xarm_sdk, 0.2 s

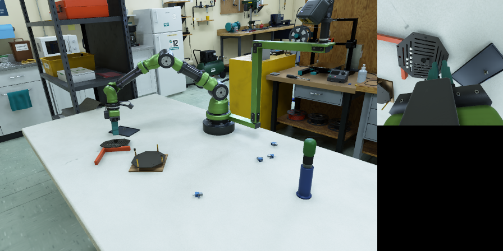R 465 -277 51, 10 4 -99, -30 -95 -7, 11. Camera 946 965 590, -56 -73 -38, -77 63 -6
arm.set_servo_cartesian([464.8, -276.7, 50.8, -176.0, -4.7, -17.6])
arm.set_gripper_position(103)

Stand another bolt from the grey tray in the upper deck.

arm.set_servo_cartesian([435.0, -316.6, 49.8, -178.2, -3.4, -5.4])
